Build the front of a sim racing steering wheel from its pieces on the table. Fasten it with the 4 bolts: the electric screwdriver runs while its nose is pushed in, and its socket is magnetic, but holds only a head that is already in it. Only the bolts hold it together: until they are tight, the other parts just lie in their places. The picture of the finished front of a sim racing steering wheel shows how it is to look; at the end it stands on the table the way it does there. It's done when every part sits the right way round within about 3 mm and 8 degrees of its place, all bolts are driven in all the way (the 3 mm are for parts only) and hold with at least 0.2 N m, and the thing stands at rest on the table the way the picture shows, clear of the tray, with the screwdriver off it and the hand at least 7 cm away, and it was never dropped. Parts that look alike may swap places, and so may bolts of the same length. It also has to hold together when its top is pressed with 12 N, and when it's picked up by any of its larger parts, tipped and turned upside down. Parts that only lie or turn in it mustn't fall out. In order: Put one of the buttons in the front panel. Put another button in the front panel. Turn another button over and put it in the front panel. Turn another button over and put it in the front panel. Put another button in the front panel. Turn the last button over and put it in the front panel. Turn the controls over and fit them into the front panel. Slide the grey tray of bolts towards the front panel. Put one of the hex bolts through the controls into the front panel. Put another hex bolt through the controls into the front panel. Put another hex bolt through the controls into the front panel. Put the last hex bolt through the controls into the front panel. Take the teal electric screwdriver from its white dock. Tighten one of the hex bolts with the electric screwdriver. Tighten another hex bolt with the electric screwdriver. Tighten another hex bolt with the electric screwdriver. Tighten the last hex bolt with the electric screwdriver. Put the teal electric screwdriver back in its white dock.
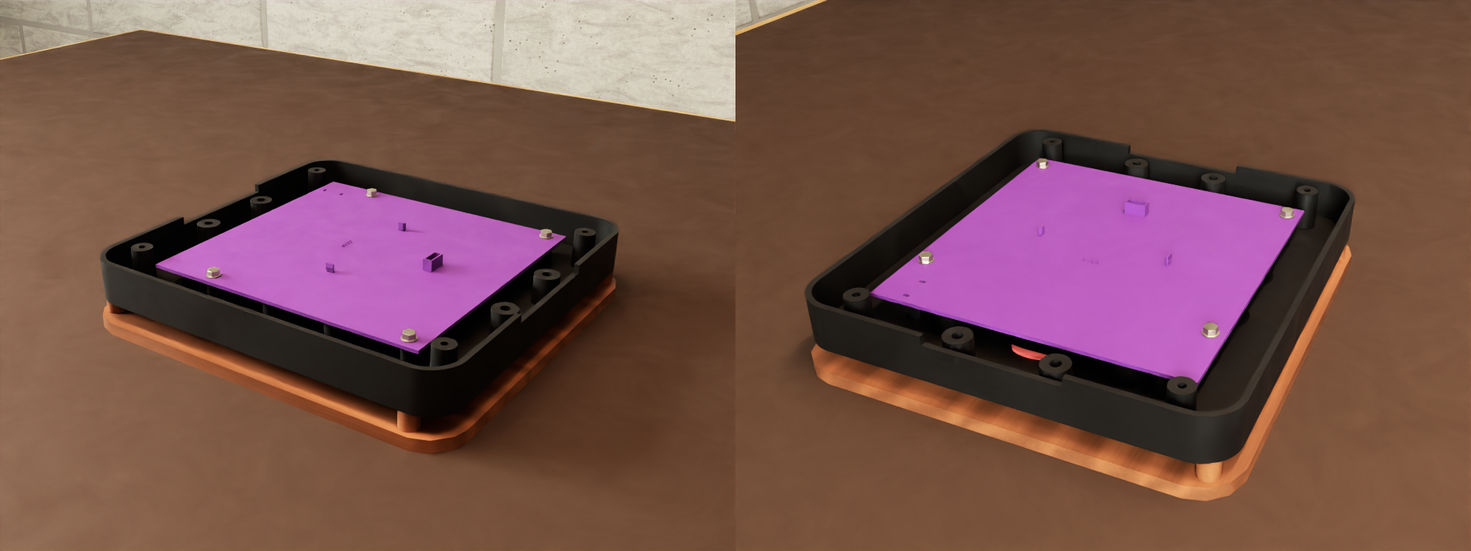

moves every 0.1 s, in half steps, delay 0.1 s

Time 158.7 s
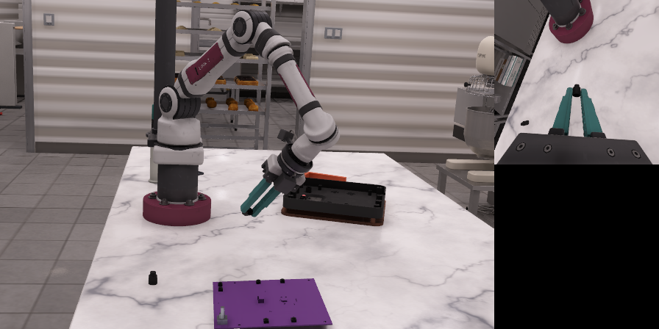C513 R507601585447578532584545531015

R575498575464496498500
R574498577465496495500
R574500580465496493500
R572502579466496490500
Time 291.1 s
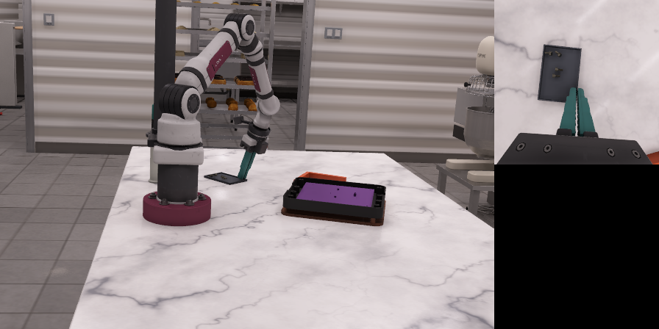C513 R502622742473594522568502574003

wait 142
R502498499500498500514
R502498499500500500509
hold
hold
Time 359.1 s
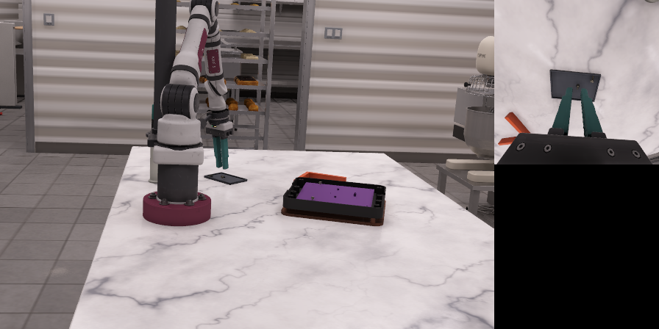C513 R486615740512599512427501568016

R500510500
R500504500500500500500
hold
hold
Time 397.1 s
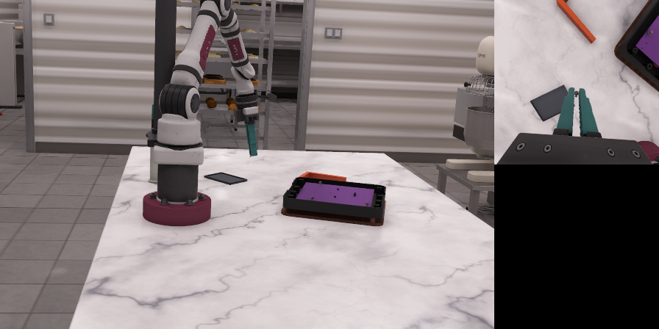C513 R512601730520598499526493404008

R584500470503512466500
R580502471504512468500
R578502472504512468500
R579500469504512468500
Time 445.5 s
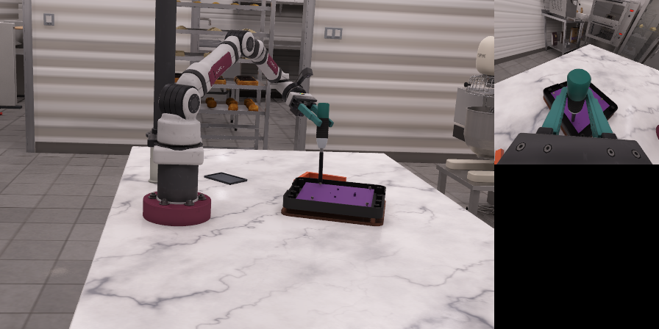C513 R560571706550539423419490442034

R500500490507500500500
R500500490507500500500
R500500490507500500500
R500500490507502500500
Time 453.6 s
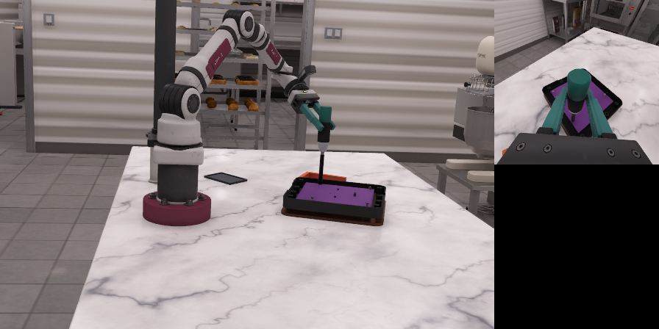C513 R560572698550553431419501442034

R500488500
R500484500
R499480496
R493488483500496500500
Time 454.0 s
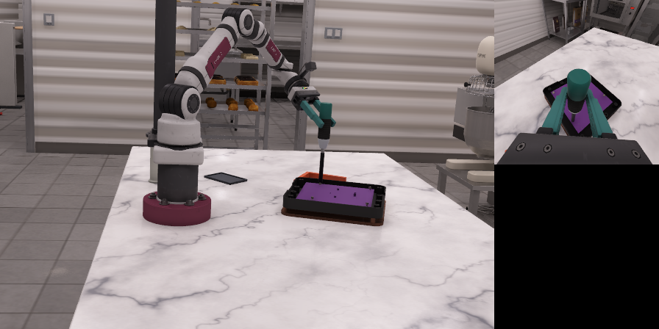C513 R560569697550553432419501442034

R493494469500492500500
R506494457500486500500
R531492454498482501500
R566492468498482501500
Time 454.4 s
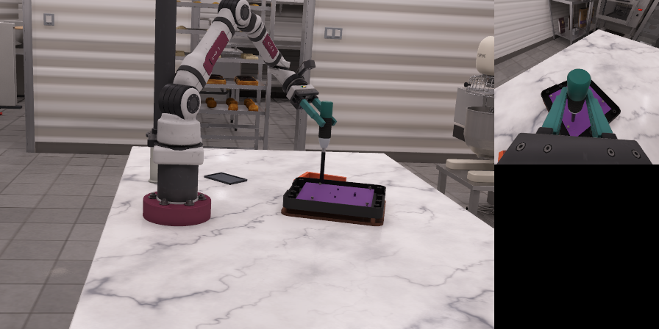C513 R560568690556553436424502435034

R591492487500484500500
R606492501500486500500
R606494508499488498500
R599500511500488497500
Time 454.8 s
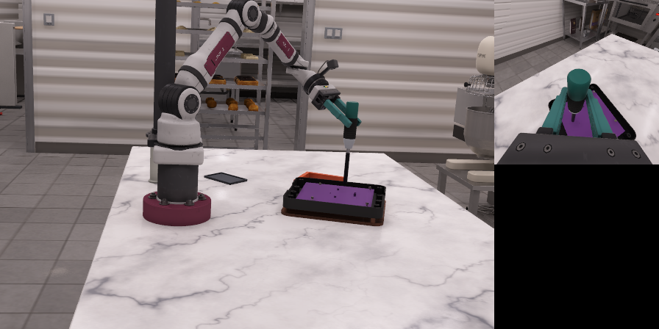C513 R579567687561554442431500428034

R584504512500490497500
R556506510
R529506506
hold
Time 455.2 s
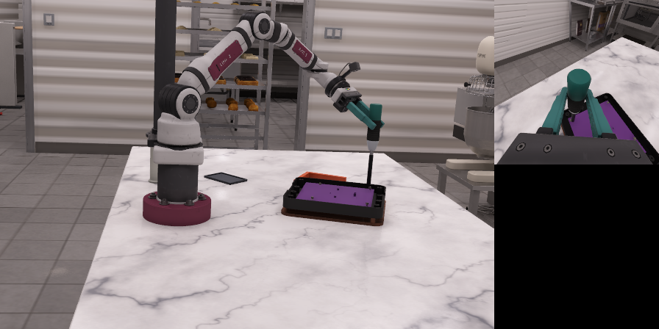C513 R594568689564553445434501425034

hold
R501498502
hold
hold
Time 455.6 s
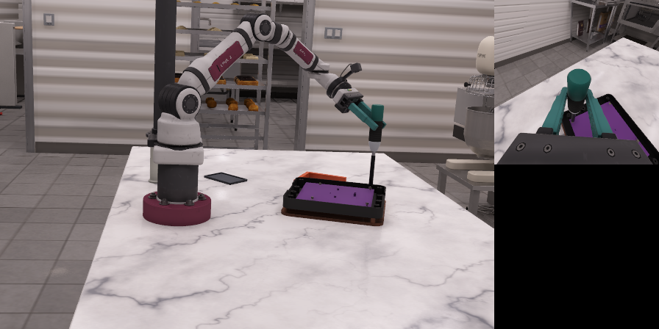C513 R595568689564553445434501425034

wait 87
R498502501
R497504502
R497506502
R498508501
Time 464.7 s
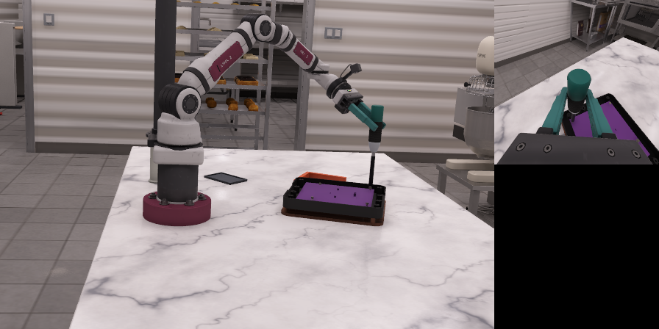C513 R594569690564553445434501425034

R500508500
R500510500
R500512500
R502514499
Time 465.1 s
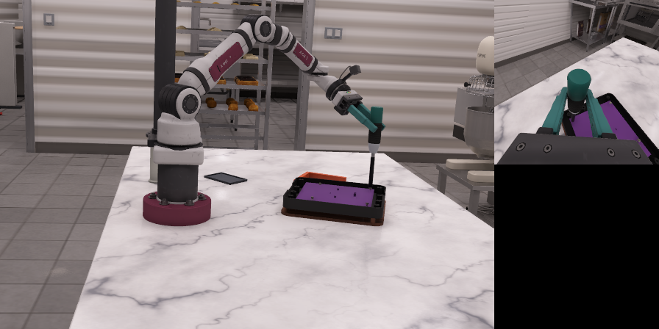C513 R594570690565553445434501425034

hold
hold
R499512498
hold
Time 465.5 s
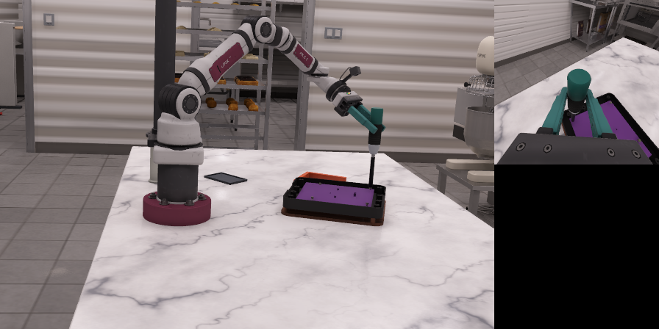C513 R594571690564552444434501425034

hold
R500508500
hold
hold
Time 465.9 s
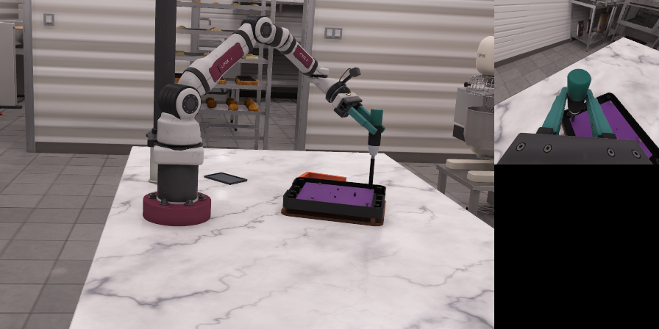C513 R594571690565552444434501424034

R500508500
hold
hold
R499508498
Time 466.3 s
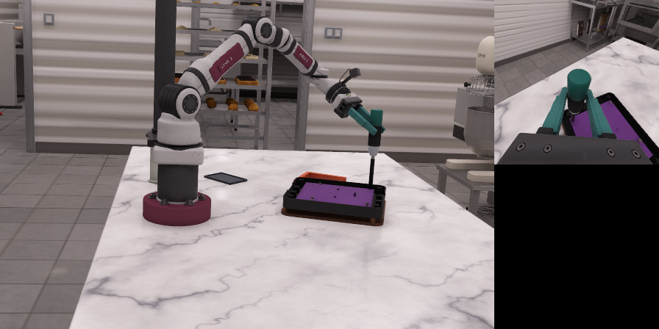C513 R594572690565552444434501425034

hold
R500508500
R500508500
R500510500
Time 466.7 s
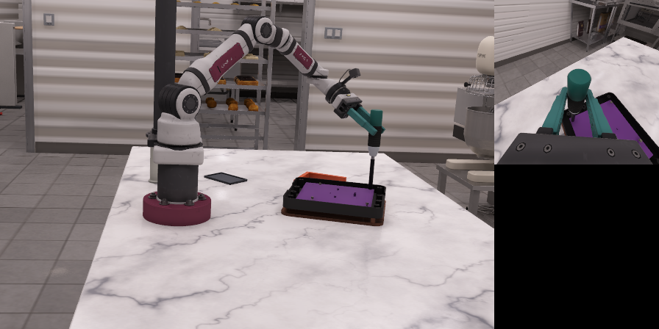C513 R594572690565552444434501425034

hold
hold
hold
hold
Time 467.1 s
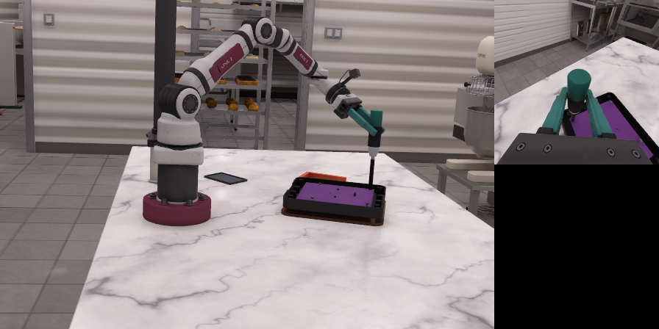C513 R594572690565552444434501424034

hold
hold
hold
R500510500
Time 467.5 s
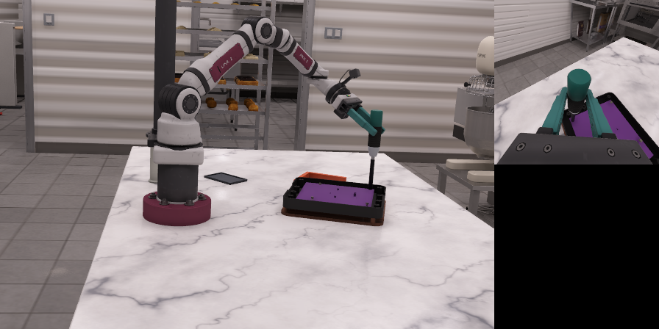C513 R594572690565552444434501424034

hold
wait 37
R500506497
R500502497
R502496499
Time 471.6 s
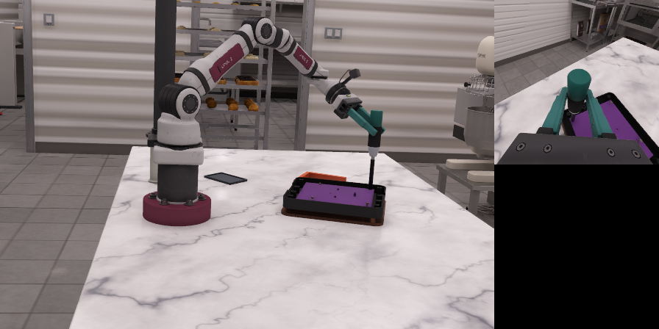C513 R594572690565552444434501424034

R501490502
R500486500
R498480501
R496482488502502499500
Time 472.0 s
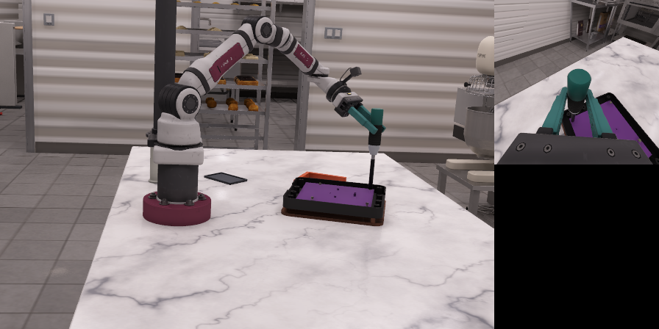C513 R595570690564553444434501425034

R493490469500510500500
R488494445500518500500
R483494424498526501500
R479494407498532501500
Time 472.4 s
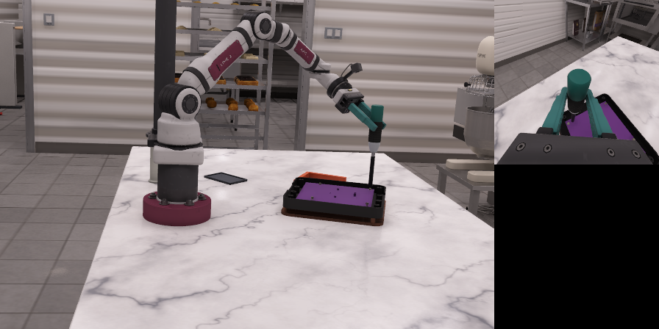C513 R593568684561553441430502429034

R476494400500534500500
R473494399500536500500
R473492402498536501500
R473494414498534501500
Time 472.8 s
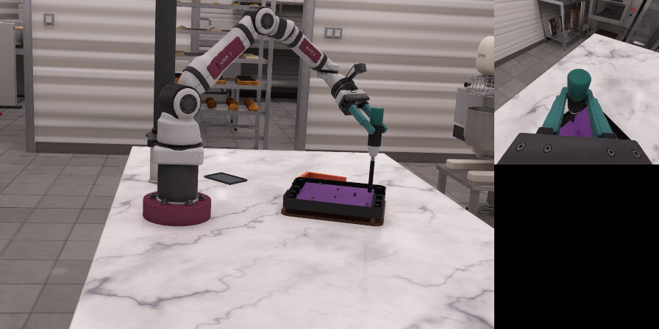C513 R588567664546554429415501447034

R475500430499532498500
R483504451499524498500
R489506471
R496506488
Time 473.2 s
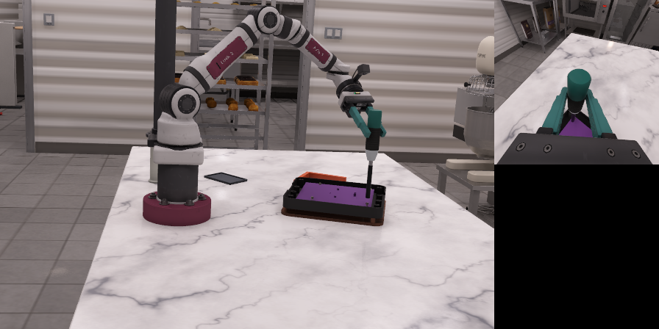C513 R583567649530553421406501466034

hold
R500500500
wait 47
R500500500
R500502500
R500504500
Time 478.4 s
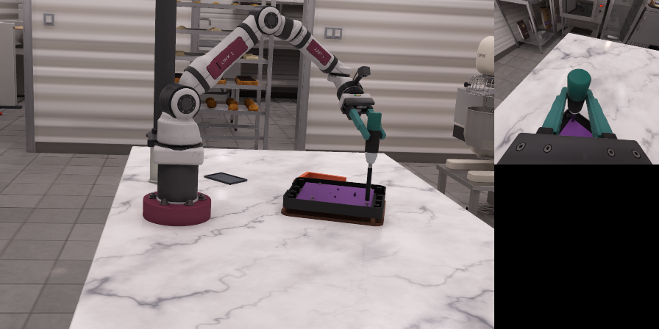C513 R583568647529553420406501467034

R500504500
R500506500
R500506500
R500506500
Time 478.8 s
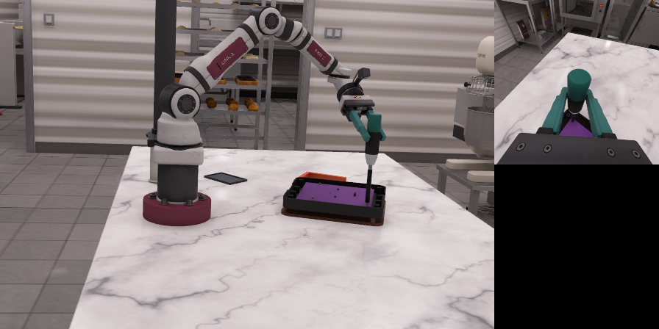C513 R583569647529553420406501467034

R500510500
R499512498
R499512498
R499510498
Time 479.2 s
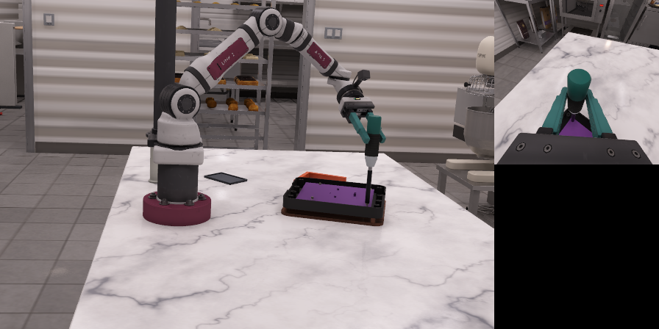C513 R583571647529553420406501467034

R500510500
hold
hold
R500508497
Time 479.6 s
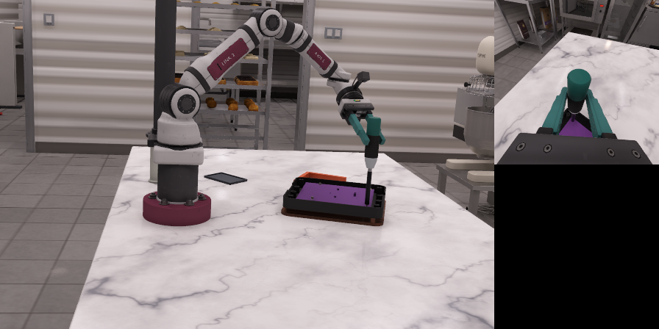C513 R583571647529553420406501467034

hold
hold
R500508500
R500508500
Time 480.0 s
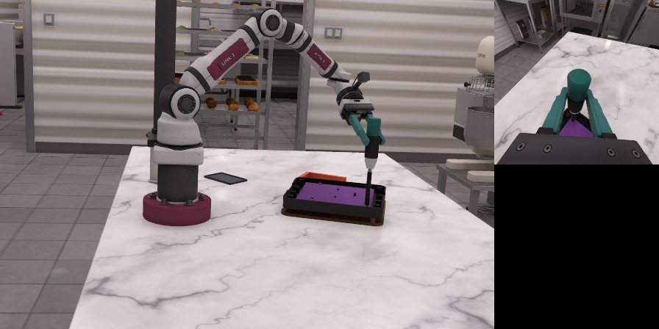C513 R583571647529553420406501467034

R499510498
hold
hold
R502510499
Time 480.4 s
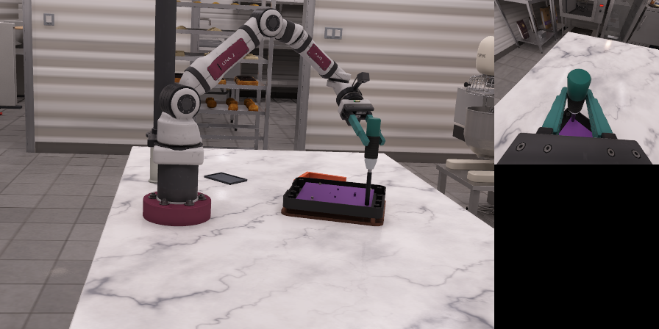C513 R583572647529553420406501467034

hold
hold
R499510498
R499512498
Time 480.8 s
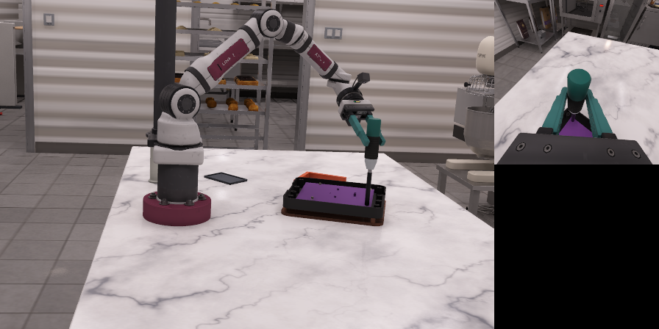C513 R583572647529553420406501467034

hold
hold
hold
hold
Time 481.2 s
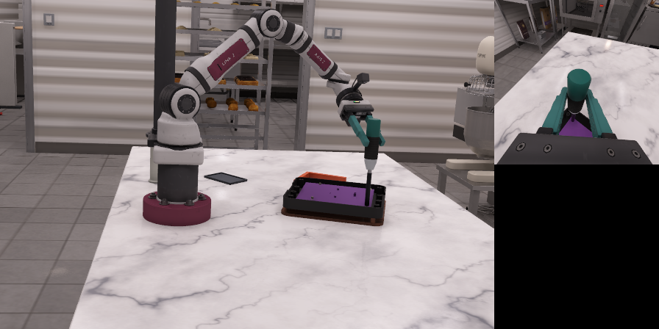C513 R583572647529553420406501467034

hold
R500512497
hold
hold
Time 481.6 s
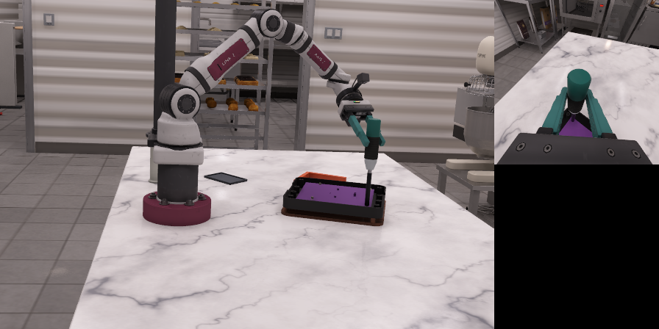C513 R583572647529553420406501467034

hold
hold
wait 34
R499510498
R499504498
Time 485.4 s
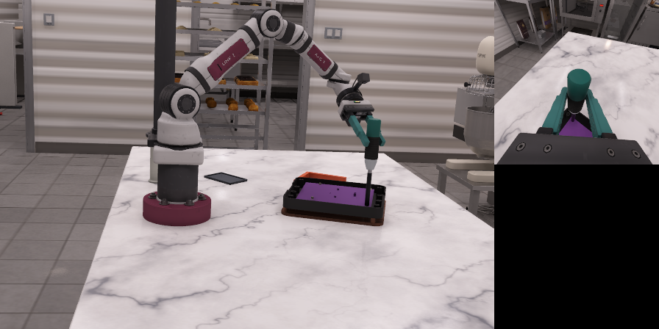C513 R583572647529553420406501467034

R499498498
R502492499501500502500
R500488500
R500482500
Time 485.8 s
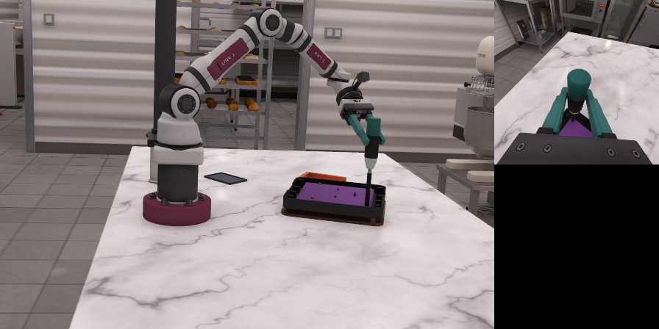C513 R583571647529553420406501467034

R487480502500502500500
R468488503500506500500
R442496504500510500500
R417498504500514500500
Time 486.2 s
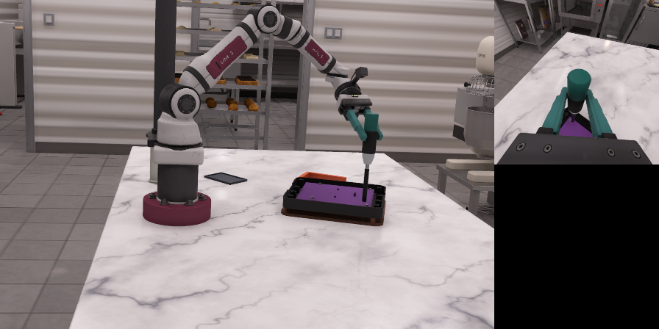C513 R580569647527553420405501468034

R403498505498518501500
R395496508498522501500
R398496511500528503500
R403498512500532503500
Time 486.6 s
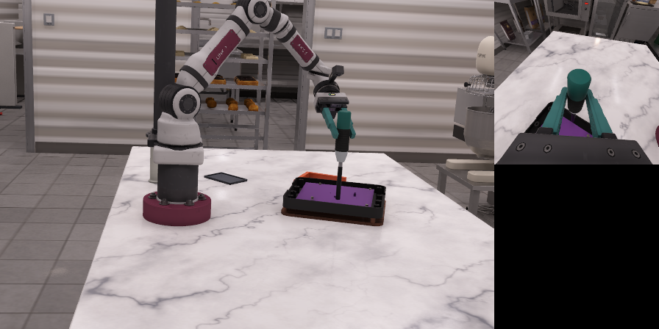C513 R561568649519553417402501479034

R423496515498534501500
R448494517498536501500
R477496519500536500500
R501498519500532500500
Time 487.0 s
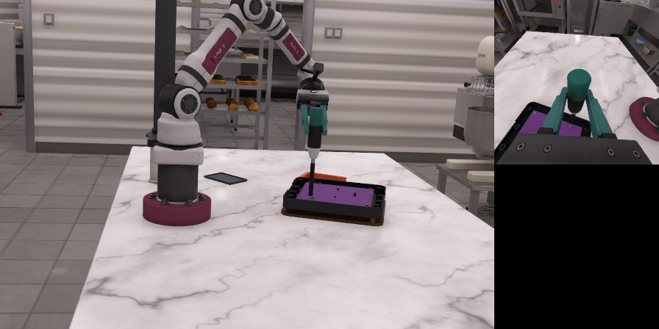C513 R545567652499553415400501502034

R513502515500524500500
R514506510
R508506504
R504504502
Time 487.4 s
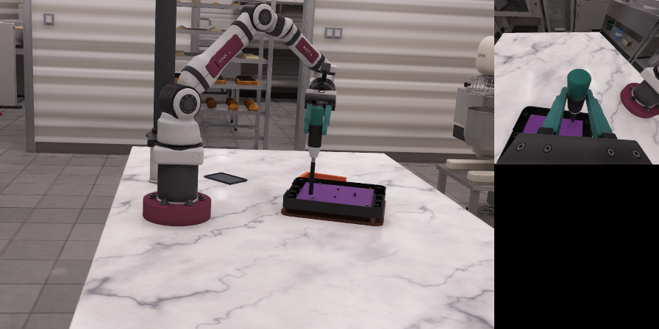C513 R546568655484554417402500519034

hold
hold
hold
hold
hold
hold
hold
R500498500
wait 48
R503502500
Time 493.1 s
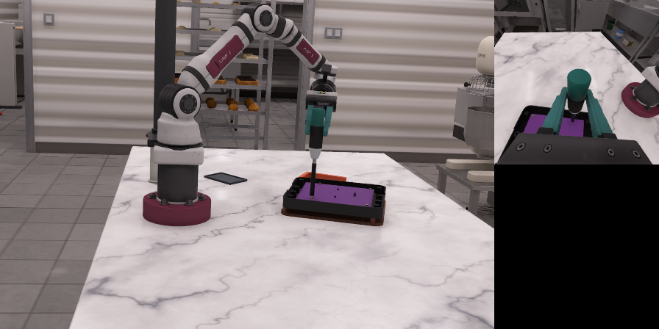C513 R547569655485554417402501519034

R503504500
R503506500
R500506500
R500508500
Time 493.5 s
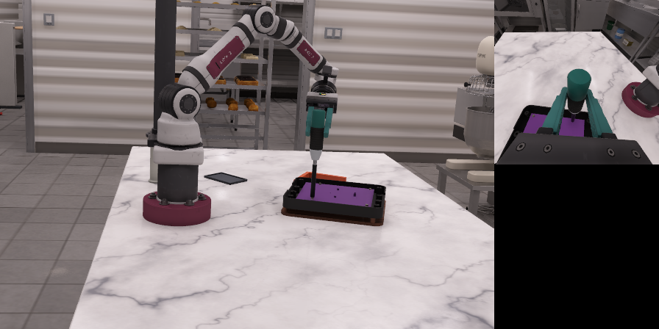C513 R547570655484553417402500519034

R499510498
R500510500
R500508500
R500508500
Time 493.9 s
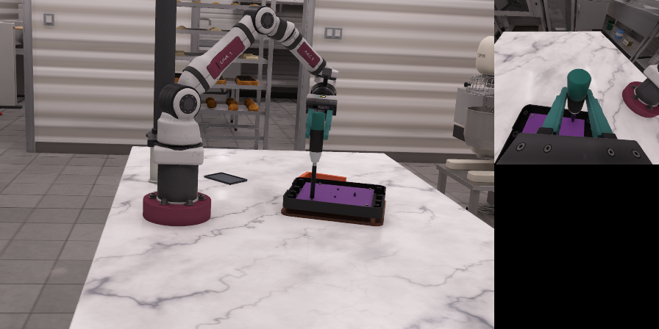C513 R547571655484553417402500518034

hold
R500506500
hold
hold
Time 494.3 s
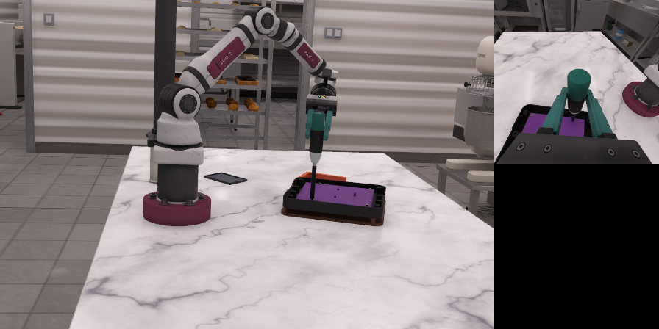C513 R547571655484553417402500518034

R500508500
hold
hold
R499508498
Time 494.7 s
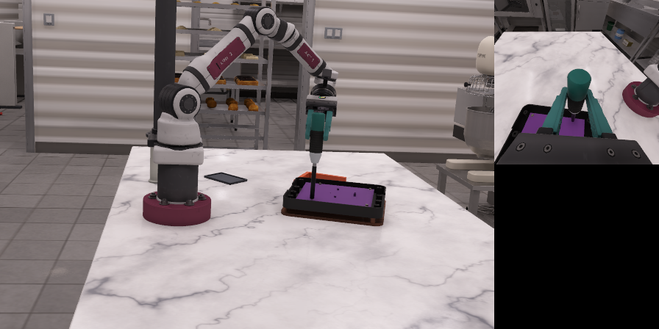C513 R547571655484553417402500518034

hold
R499508498
R500508500500502500500
R500510500
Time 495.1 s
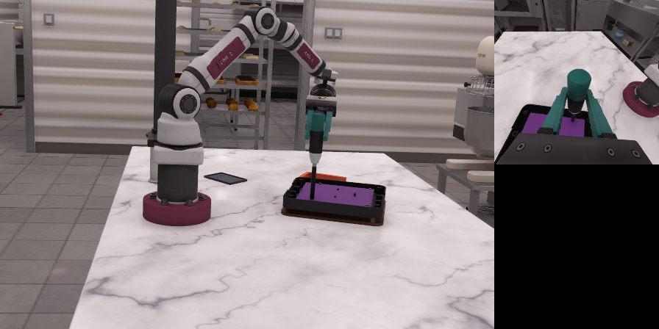C513 R547572655485553417402500518034

hold
R500510497
hold
hold
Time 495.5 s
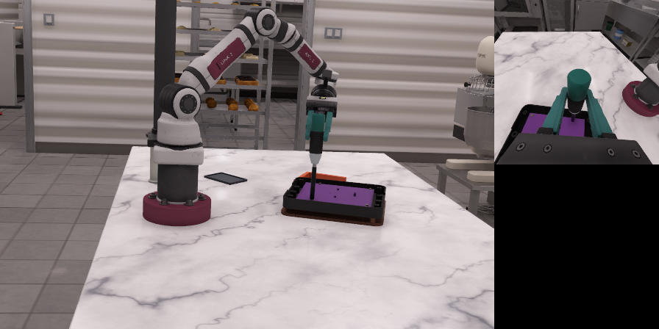C513 R547572655484553417402500519034

R499510498
hold
hold
hold
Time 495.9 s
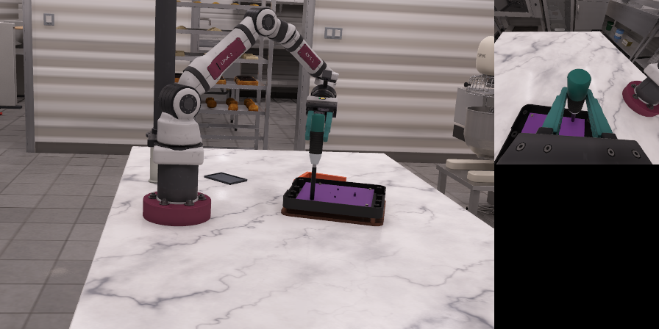C513 R547572655484553417402500519034

hold
hold
hold
hold
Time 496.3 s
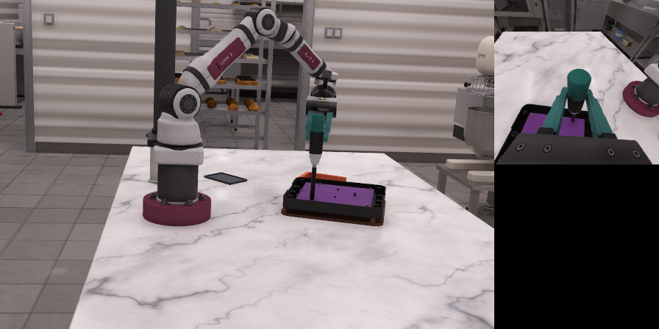C513 R547572655484553417402500519034

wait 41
R500506497
R500500497
R500494500
R500488500
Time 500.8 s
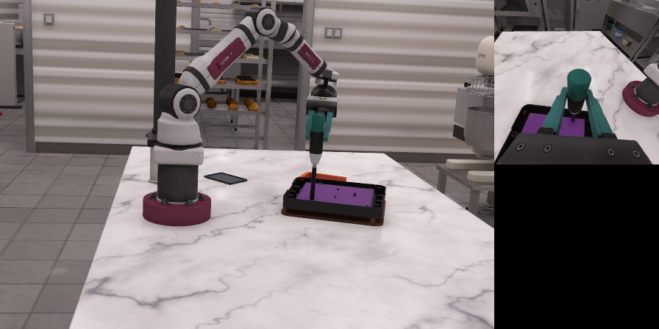C513 R547572655484553417402500519034

R500484500
R500478500
R505472504504500495500
R514466510508500490500
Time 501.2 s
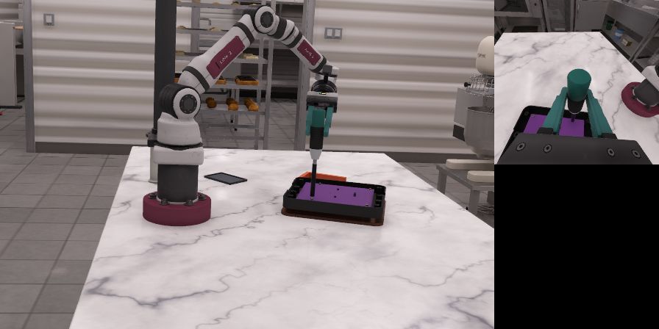C513 R547568655484554417402501519034

R524456517512500482500
R531446523514500475500
R528442529516500474500
R522446538517500476500
